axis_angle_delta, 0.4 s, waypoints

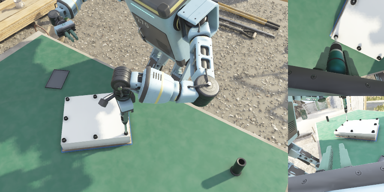R 390 -314 947, 0 99 -16, 100 0 0, 16. L 512 299 968, 1 -1 -100, -34 -94 0, 31. Base. Camera 863 829 1819, -43 -49 -76, -76 65 0

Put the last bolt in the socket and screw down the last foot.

right position: 0.0 0.0 0.0; rotation: 0.86 -0.43 -0.25 0.2
left position: 0.0 0.1 0.0; rotation: -0.97 -0.15 0.21 0.1; gripper: 0.0
base: 0.0 0.0 0.0
